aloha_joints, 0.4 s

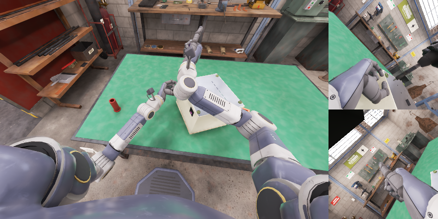R joints 16 63 -73 99 149 76 -19, 619 -7 1164, 83 55 11, 54 -83 12, 0, tips 65 95 80, 22 35 63, 6 31 58, -11 28 52, -28 41 70. L joints 41 20 -69 95 25 -11 85, 570 -18 957, 36 -93 2, -93 -36 1, 7, tips 18 -31 107, 18 -62 108, 6 -44 74, -10 -40 66, -21 -39 60. Torso joints 527. Base. Camera 106 9 1377, 57 7 -82, 13 -99 0
[0.717, 0.353, -1.208, 1.650, 0.430, -0.186, 1.487, 0.07, 0.018, -0.031, 0.107, 0.018, -0.062, 0.108, 0.006, -0.044, 0.074, -0.010, -0.040, 0.066, -0.021, -0.039, 0.060, 0.282, 1.105, -1.276, 1.727, 2.606, 1.320, -0.333, 0.00, 0.065, 0.095, 0.080, 0.022, 0.035, 0.063, 0.006, 0.031, 0.058, -0.011, 0.028, 0.052, -0.028, 0.041, 0.070, 0.527, 0.000, 0.000, 0.000]

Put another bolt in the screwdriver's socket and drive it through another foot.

[0.728, 0.704, -1.226, 1.697, 0.588, -0.531, 1.499, 0.06, 0.018, -0.032, 0.107, 0.018, -0.063, 0.107, 0.006, -0.044, 0.074, -0.010, -0.040, 0.066, -0.021, -0.039, 0.059, 0.439, 1.143, -1.276, 1.788, 2.788, 0.989, -0.360, 0.00, 0.065, 0.096, 0.079, 0.022, 0.034, 0.062, 0.006, 0.033, 0.058, -0.011, 0.029, 0.051, -0.028, 0.041, 0.070, 0.526, 0.000, 0.000, 0.000]
